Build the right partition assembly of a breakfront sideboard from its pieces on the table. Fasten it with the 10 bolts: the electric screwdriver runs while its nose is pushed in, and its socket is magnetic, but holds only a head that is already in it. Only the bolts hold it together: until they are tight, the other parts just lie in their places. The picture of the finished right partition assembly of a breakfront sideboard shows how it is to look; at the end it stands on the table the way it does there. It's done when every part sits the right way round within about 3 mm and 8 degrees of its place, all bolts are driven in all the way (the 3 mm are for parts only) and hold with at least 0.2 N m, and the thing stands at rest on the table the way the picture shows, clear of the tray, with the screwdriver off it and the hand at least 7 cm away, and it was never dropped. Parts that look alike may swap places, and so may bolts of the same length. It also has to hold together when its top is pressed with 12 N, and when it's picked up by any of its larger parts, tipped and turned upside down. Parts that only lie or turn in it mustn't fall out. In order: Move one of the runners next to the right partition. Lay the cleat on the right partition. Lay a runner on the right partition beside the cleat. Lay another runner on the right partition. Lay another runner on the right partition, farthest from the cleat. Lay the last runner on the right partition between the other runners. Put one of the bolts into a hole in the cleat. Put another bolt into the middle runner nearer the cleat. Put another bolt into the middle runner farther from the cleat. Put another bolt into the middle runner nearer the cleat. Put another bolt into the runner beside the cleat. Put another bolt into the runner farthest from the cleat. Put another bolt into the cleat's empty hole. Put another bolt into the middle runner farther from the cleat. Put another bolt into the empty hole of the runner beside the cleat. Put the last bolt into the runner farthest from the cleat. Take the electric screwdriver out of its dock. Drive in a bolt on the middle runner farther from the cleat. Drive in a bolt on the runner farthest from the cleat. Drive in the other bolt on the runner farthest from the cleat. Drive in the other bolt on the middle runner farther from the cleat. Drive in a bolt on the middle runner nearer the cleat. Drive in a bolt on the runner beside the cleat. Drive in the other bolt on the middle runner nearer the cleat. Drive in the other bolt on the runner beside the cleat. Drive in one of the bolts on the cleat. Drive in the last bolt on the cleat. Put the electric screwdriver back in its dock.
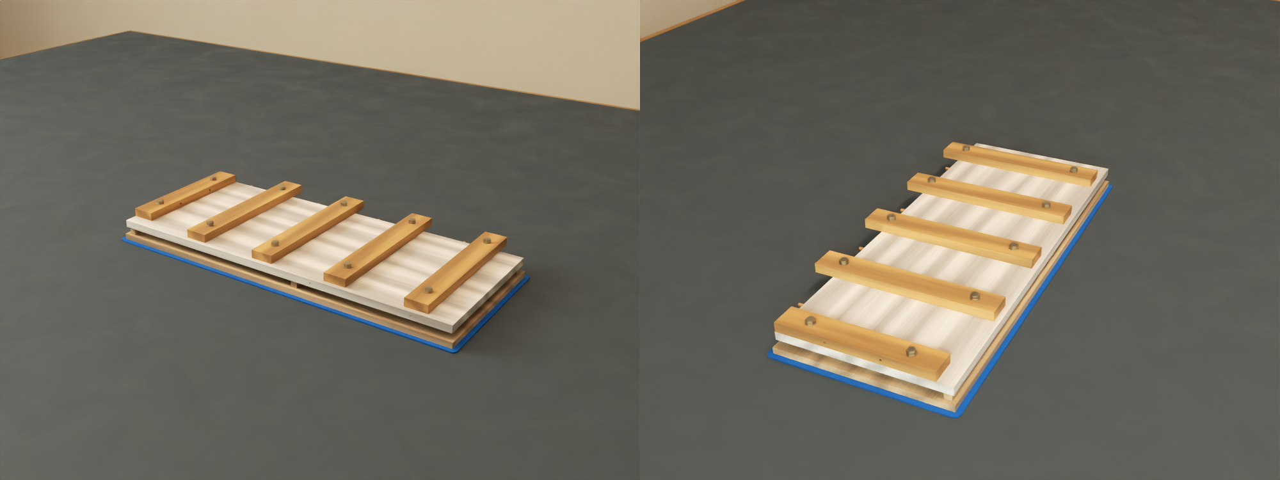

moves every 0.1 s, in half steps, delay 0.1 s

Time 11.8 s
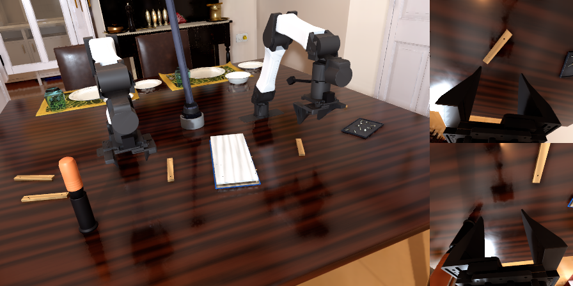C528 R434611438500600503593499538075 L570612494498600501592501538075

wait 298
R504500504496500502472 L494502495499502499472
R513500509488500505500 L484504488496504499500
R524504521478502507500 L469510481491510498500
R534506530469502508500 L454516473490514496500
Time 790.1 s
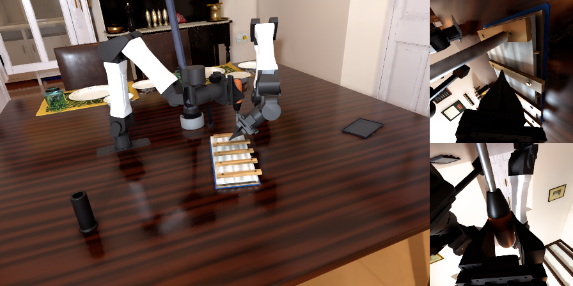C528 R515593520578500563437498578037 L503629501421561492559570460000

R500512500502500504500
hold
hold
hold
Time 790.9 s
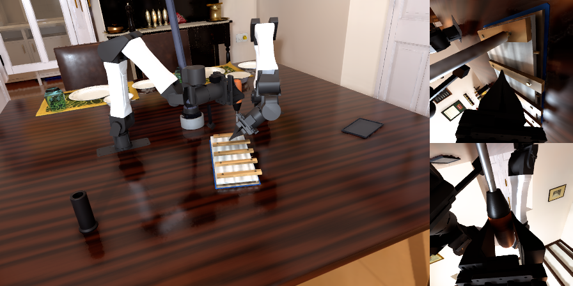C528 R515593520578500563437498578037 L503629501421561492559570460000

hold
hold
hold
hold
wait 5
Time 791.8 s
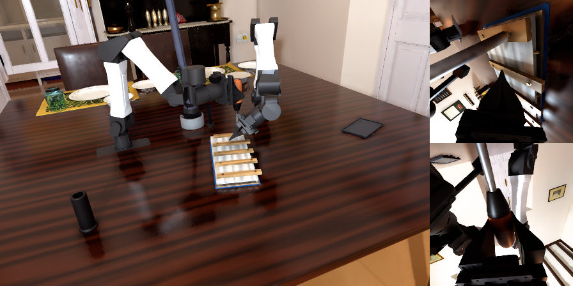C528 R515593520578500563437498578037 L503629501421561492559570460000

R503502500500500500500
R508488499498502493500
R508482499497502492500
R508482499
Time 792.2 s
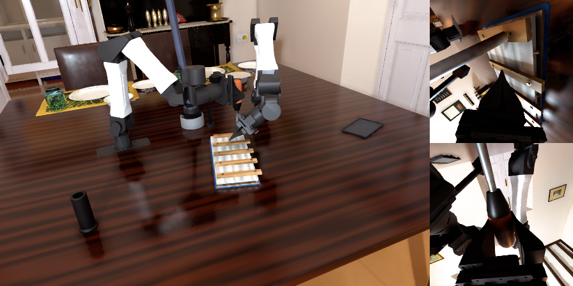C528 R515593520578500563437498578037 L503629501421561492559570460000

R508482499
hold
R507490498498502496500
R503504497500502503500
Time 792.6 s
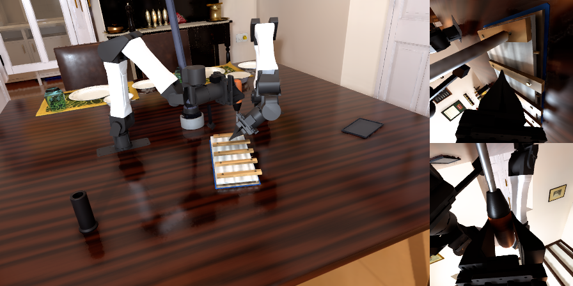C528 R515593520578500563437498578037 L503629501421561492559570460000

R501510499502502504500
R500510500
hold
hold
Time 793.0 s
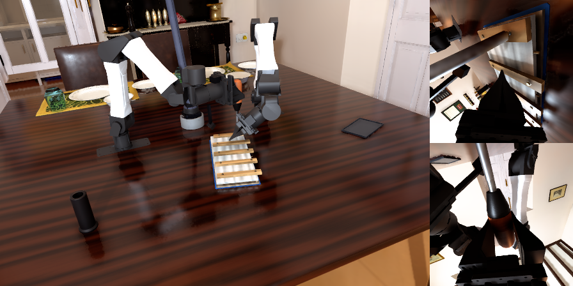C528 R515593520578500562438498578037 L503629501421561492559570460000

hold
hold
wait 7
R500516500502500507500
R496532499502500513500
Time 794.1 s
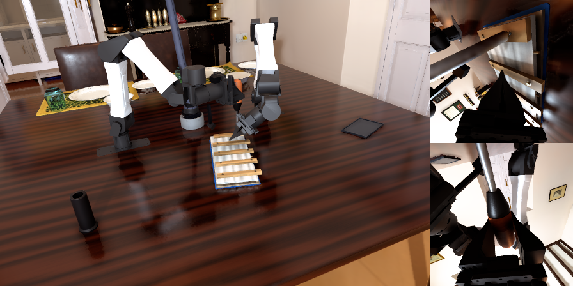C528 R515593520578500562438498578037 L503629501421561492559570460000

R490548502504500520500
R486566507507500525500
R479582508508498531500
R474598509509498535500
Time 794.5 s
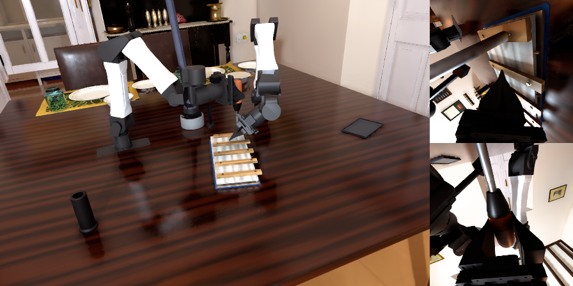C528 R515594520578501563437498578037 L503629501421561492559570460000

R469608510509498538500
R471608509510500540500
hold
hold
